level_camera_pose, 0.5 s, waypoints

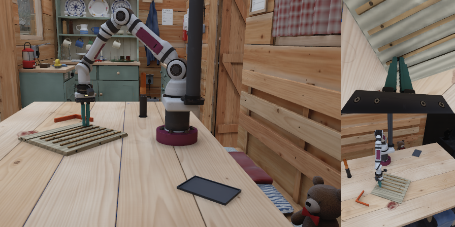R -367 355 1340, 0 100 0, -89 0 -45, 5. Camera 1149, 1 22 98, 100 -2 0
R408589585500600500411500455005

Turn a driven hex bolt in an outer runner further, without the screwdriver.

R408591585500600500412500452000
